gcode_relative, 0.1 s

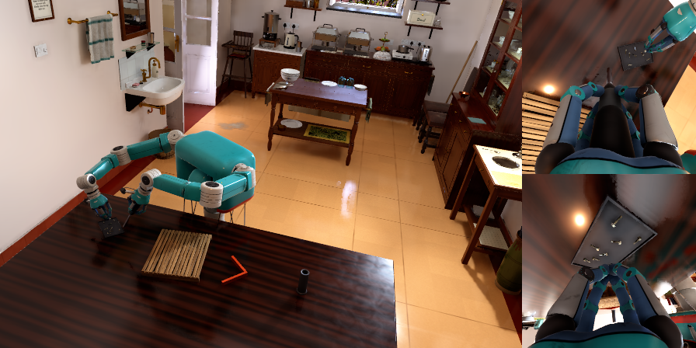R 535 -216 823, -21 38 -90, -86 37 35, 0, tips 0 -6 124, 6 0 124, 0 5 124, -5 0 124. L 507 12 982, 23 -40 -89, 27 -85 45, 23, tips 0 19 122, 18 0 123, 0 -17 122, -18 0 122. Base. Camera 1261 1415 2069, -66 -57 -49, -69 72 8

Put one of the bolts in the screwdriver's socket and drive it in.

T1 G91 G1 X0.4 Y-1.6 Z1.9 A1.4 B-0.4 C2.1 S0.0
T2 G91 G1 X-6.5 Y-16.0 Z-1.9 A1.0 B-5.3 C-7.5 S7.5
